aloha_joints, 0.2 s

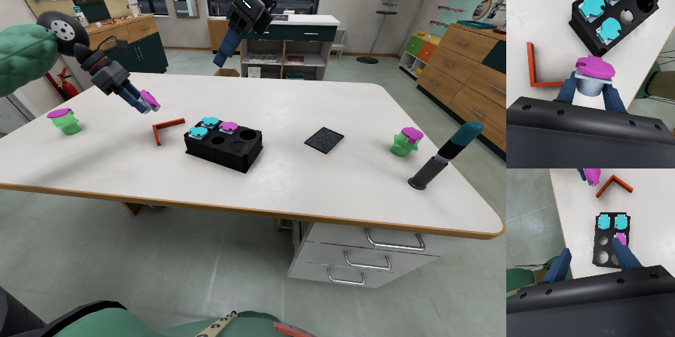R joints 122 30 -95 114 -55 54 -7, 598 128 332, 0 58 -82, 100 -5 -3, 72. L joints 75 79 -59 116 114 -83 -31, 639 414 177, 10 -49 -87, -94 -34 8, 42. Torso joints 451. Base. Camera 140 13 452, 69 8 -72, 12 -99 0
[1.310, 1.386, -1.034, 2.024, 1.991, -1.441, -0.540, 0.38, 2.129, 0.531, -1.666, 1.983, -0.962, 0.946, -0.115, 0.65, 0.451, 0.000, 0.000, 0.000]

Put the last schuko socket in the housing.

[1.351, 1.351, -1.041, 2.067, 2.048, -1.421, -0.533, 0.29, 2.116, 0.578, -1.630, 2.026, -0.947, 0.869, -0.153, 0.65, 0.450, 0.000, 0.000, 0.000]
